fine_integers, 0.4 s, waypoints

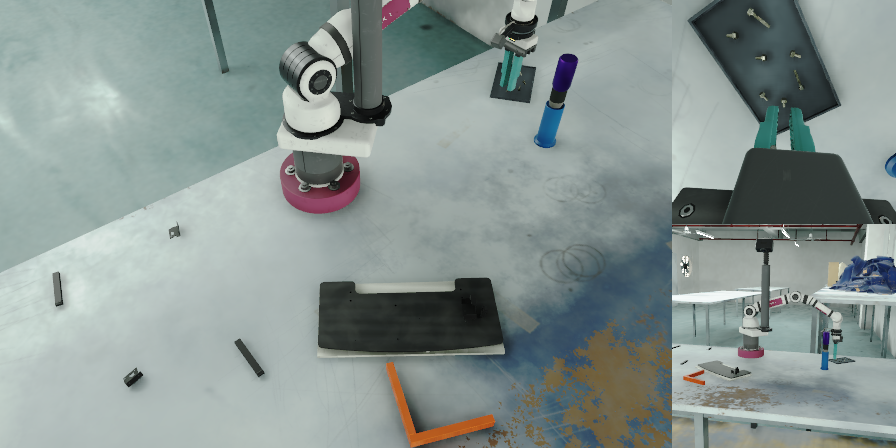R -382 381 30, -1 0 -100, 64 77 -1, 12. Camera 812 264 857, -63 -18 -76, -21 98 -6
-38155,38093,3029,-10717,-29462,110,1195

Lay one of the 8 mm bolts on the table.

-38597,38426,2264,-9586,-29856,115,1195
